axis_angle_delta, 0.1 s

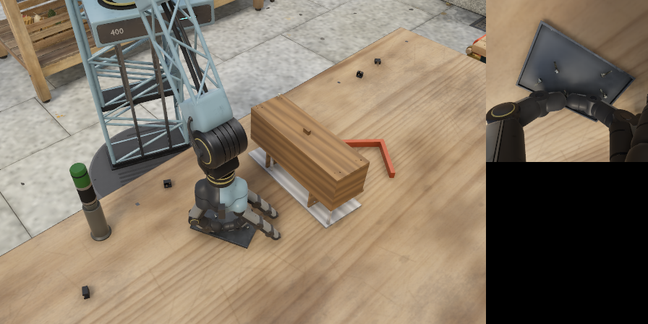R 761 24 773, -1 -1 -100, 34 94 -1, 0, tips 0 -13 158, 30 122 160, 0 10 160, -30 121 160. Base. Camera 1377 -184 1638, -65 28 -71, 39 92 0

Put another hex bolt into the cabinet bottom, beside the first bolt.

position: -0.1 0.1 0.6; thumb: 0.0 0.2 -0.1; index: 0.0 -0.5 0.4; middle: 0.0 -0.1 -0.1; ring: 0.0 -0.5 0.4
base: 0.0 0.0 0.0
